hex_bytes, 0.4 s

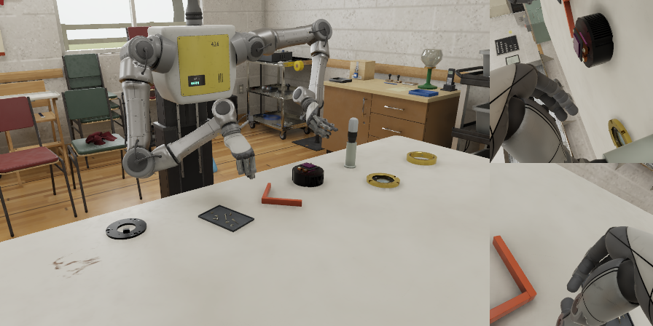R 6 493 1202, 14 99 -2, 32 -6 -94, 1, tips 18 38 123, 19 64 124, 7 46 80, -11 44 71. L 336 443 1546, 75 44 -49, 56 -2 83, 56, tips 13 -16 134, 25 -87 135, 7 -89 135, -11 -90 131. Base. Camera 583, -1 35 94, 100 2 0

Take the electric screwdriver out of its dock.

49C93C8D26B8967E11FEF80783E7ED80F7BC7E68018047E68008007EF7EB8ED87187A4827CE677800800800800800800800800800800800800800800800
